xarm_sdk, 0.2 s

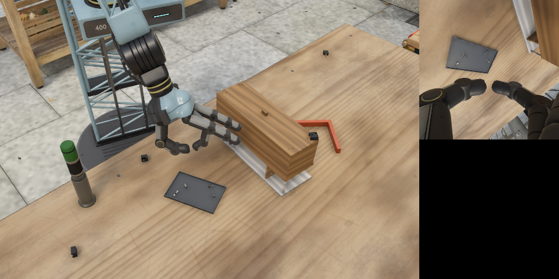R 718 45 909, 34 26 -90, 39 84 39, 8, tips 0 -17 158, 30 125 157, 0 15 160, -30 125 157. Base. Camera 1377 -184 1638, -65 28 -71, 39 92 0
arm.set_servo_cartesian([717.7, 45.1, 909.0, 156.9, 10.7, 150.6])
arm.set_gripper_position(45)
arm.move_thumb(0.0, -16.8, 158.0)
arm.move_index(30.3, 124.5, 157.0)
arm.move_middle(0.0, 14.7, 160.1)
arm.move_ring(-30.3, 124.5, 156.7)
base.move(0.0, 0.0, 0.0)

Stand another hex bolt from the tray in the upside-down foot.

arm.set_servo_cartesian([718.1, 37.1, 875.6, 166.7, 5.9, 157.8])
arm.move_thumb(0.0, -16.5, 158.2)
arm.move_index(30.3, 124.4, 157.3)
arm.move_middle(0.0, 14.8, 160.6)
arm.move_ring(-30.3, 124.3, 156.9)
